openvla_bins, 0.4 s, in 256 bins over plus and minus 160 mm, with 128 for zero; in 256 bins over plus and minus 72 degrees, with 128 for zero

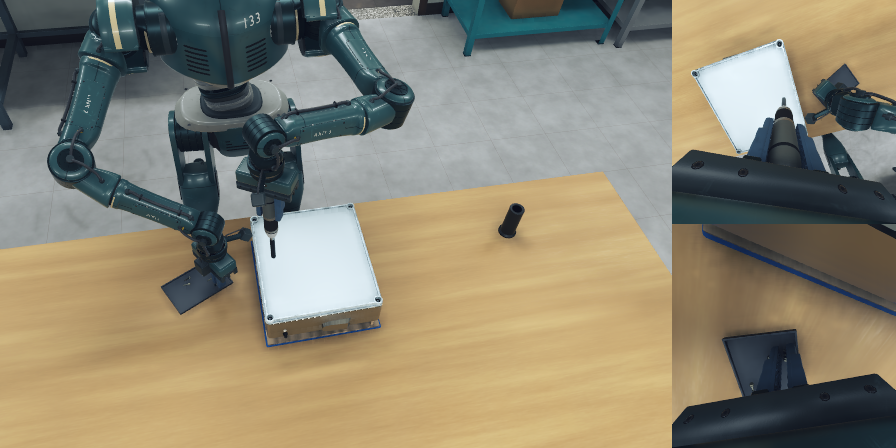R -288 138 1404, -5 62 79, 71 58 -41, 9. L -135 -25 1165, -4 62 78, -95 -27 16, 30. Base. Camera 1978, 4 -62 -79

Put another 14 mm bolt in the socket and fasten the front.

128 129 129 128 128 128 0 128 128 128 128 128 128 0 128 128 128
